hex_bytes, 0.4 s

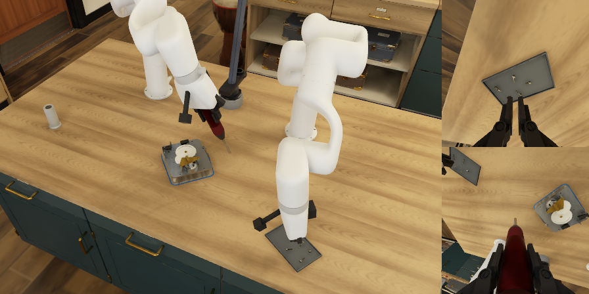R -32 674 878, 33 94 12, -87 26 41, 36. L 207 892 618, 16 98 7, -15 -4 99, 8. Camera 1739, 0 68 74, 100 0 0

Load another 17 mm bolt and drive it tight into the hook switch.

7FF7FF7FE800800801C5783F7F69278517657C9E61
